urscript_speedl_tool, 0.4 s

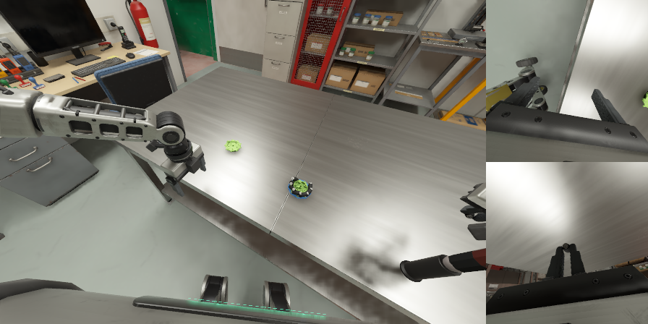R 560 380 156, 43 85 30, -57 0 82, 13. L -167 444 297, 0 100 0, 48 0 87, 100. Base. Head 5 50. Camera 514, 0 77 64, 100 0 0

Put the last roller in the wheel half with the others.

speedl(in_tool([0.064, 0.185, -0.041, 0.23, 0.30, 0.44]), a=5) # right
rq_move(236) # right
speedl(in_tool([0.000, 0.000, 0.000, 0.00, 0.00, 0.00]), a=5) # left
rq_move(22) # left
set_base([0.000, 0.000, 0.000])
set_head([0.00, 0.00])
